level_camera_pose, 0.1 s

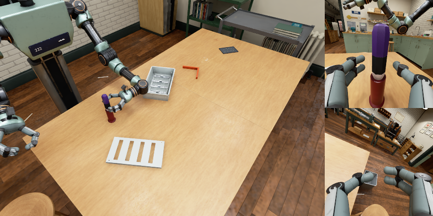R -457 532 317, 61 36 -71, -52 -49 -70, 20, tips 0 -19 129, 12 18 131, -12 18 131. L -314 750 744, -80 6 -60, -60 0 80, 63, tips 0 41 146, 12 -39 147, -12 -40 147. Base. Camera 877, -1 72 69, 100 1 0
R386633329561536429448451430020t500500500i500500500m500500500 L422688436420506440440500580063t500500500i500500500m500500500 B500500500

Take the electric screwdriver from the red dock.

R386633329561536429448451430019t500501500 L422688436420506440440500580056t500495500i500505500m500505500
